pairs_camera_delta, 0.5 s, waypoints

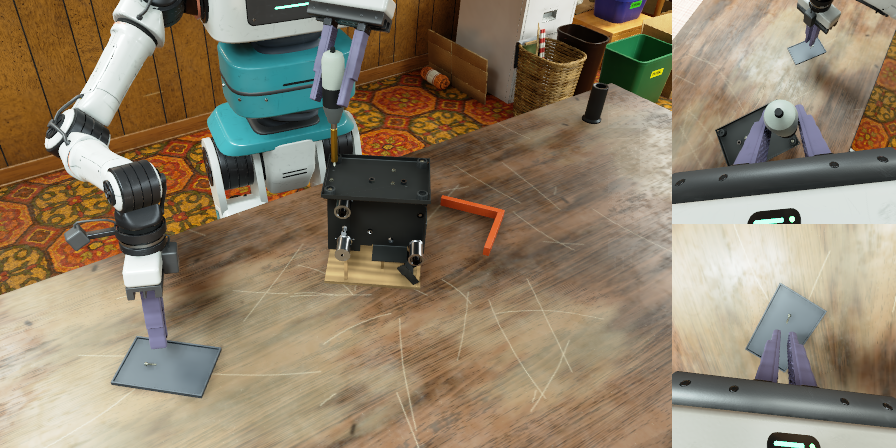R -275 173 959, -2 86 50, -20 -49 85, 12. L -9 -206 1000, -24 97 10, -90 -26 34, 37. Base. Camera 798, -1 -78 -63

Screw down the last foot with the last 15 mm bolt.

R: position x=-14 y=+31 z=+16 rotation rx=+8.1 ry=+9.6 rz=+5.0 | L: position x=+0 y=-1 z=+0 grip=-10 | base forward=+0 left=+0 turn_left=+0.0
